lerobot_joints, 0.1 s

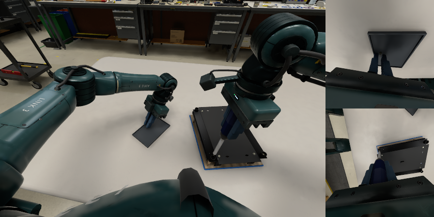R joints 91 38 -73 123 -79 104 -18, 340 -118 980, -1 -1 -100, 97 26 -1, 29. L joints 82 14 -104 64 -87 102 5, 473 147 778, -35 36 -87, -72 -69 0, 10. Torso joints 326. Base. Head 10 45. Camera 109 14 1256, 70 12 -71, 17 -98 0
{"right_j1.pos": 91.3, "right_j2.pos": 38.0, "right_j3.pos": -73.5, "right_j4.pos": 123.4, "right_j5.pos": -79.0, "right_j6.pos": 104.0, "right_j7.pos": -18.2, "right_grip.pos": 26, "left_j1.pos": 81.8, "left_j2.pos": 13.6, "left_j3.pos": -104.4, "left_j4.pos": 64.0, "left_j5.pos": -87.2, "left_j6.pos": 101.8, "left_j7.pos": 5.2, "left_grip.pos": 9, "t1.pos": 326.0, "forward.pos": 0.0, "left.pos": 0.0, "turn_left.pos": 0.0, "pan.pos": 10.0, "tilt.pos": 45.0}

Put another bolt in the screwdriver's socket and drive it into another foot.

{"right_j1.pos": 95.1, "right_j2.pos": 37.6, "right_j3.pos": -75.8, "right_j4.pos": 122.1, "right_j5.pos": -76.7, "right_j6.pos": 102.6, "right_j7.pos": -16.6, "right_grip.pos": 0, "left_j1.pos": 81.7, "left_j2.pos": 13.6, "left_j3.pos": -104.6, "left_j4.pos": 63.9, "left_j5.pos": -87.4, "left_j6.pos": 101.5, "left_j7.pos": 5.2, "left_grip.pos": 10, "t1.pos": 327.6, "forward.pos": 0.0, "left.pos": 0.0, "turn_left.pos": 0.0, "pan.pos": 10.0, "tilt.pos": 45.0}
